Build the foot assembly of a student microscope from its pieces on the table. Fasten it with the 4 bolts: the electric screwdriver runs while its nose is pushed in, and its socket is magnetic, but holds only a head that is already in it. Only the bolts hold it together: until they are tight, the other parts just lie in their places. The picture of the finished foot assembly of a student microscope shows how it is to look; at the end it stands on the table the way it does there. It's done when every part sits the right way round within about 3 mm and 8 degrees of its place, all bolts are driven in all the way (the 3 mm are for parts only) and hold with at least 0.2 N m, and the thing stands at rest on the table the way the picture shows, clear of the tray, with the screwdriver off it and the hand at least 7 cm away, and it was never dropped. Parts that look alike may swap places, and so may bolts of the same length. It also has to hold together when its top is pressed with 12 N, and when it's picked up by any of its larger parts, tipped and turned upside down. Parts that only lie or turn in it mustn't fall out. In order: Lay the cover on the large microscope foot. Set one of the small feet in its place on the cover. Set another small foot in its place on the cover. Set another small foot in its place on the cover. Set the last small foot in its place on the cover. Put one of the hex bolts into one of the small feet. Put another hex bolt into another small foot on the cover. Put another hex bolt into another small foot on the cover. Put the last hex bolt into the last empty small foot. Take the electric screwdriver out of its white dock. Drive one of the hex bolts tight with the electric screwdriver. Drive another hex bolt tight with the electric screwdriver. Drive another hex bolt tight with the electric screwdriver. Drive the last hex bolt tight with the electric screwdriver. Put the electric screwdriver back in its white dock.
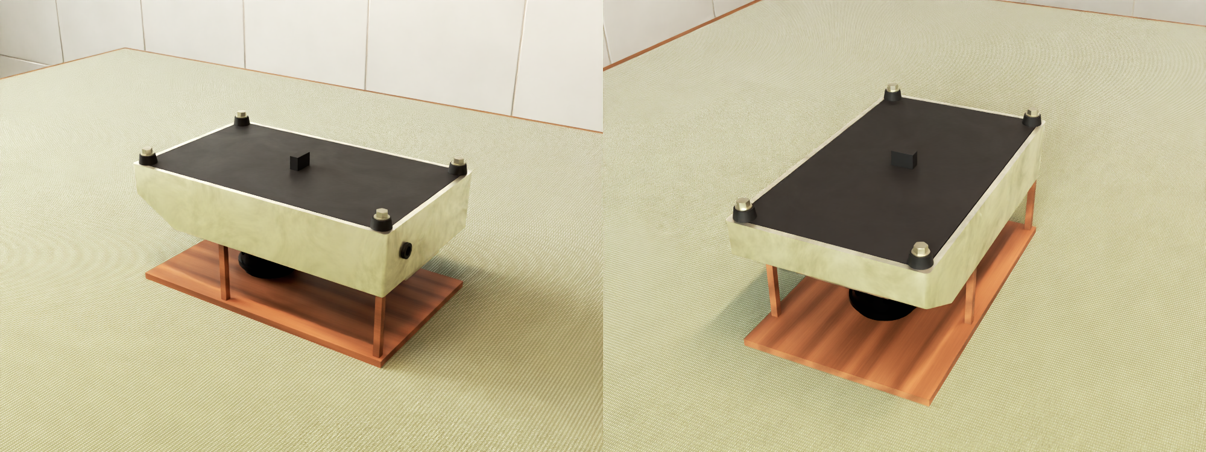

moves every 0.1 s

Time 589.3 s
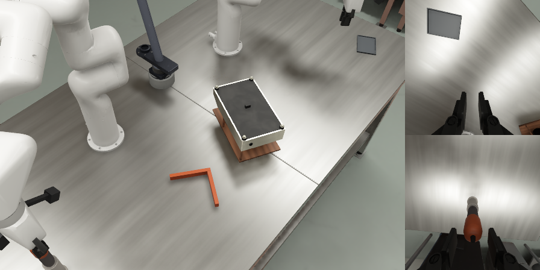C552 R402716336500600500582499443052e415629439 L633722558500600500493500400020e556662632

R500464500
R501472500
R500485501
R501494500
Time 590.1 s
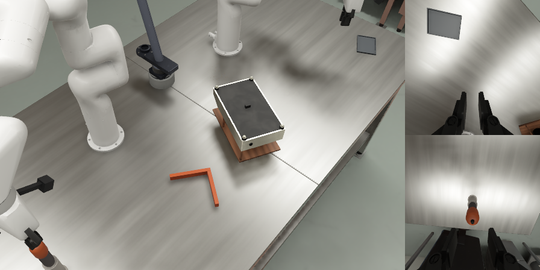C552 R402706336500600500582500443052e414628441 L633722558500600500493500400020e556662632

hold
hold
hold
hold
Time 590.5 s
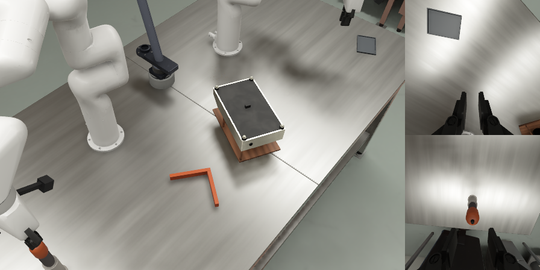C552 R402706336500600500582500443052e414628441 L633722558500600500493500400020e556662632

done
